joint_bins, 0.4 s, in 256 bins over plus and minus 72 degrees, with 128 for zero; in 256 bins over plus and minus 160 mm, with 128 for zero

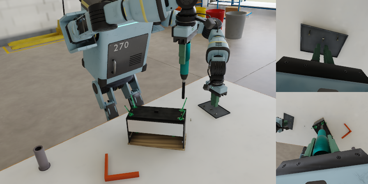R joints 128 8 -96 48 -72 101 16, 599 -96 411, -2 -1 -100, 42 -91 0, 36. L joints 93 40 -102 86 -102 68 -51, 507 245 35, 0 1 -100, -98 20 0, 12. Torso joints 467. Base. Camera 1143 -685 716, -72 50 -48, 60 80 -7

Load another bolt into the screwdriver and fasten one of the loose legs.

128 128 128 128 128 128 128 0 126 126 128 126 128 127 130 27 128 128 128 128
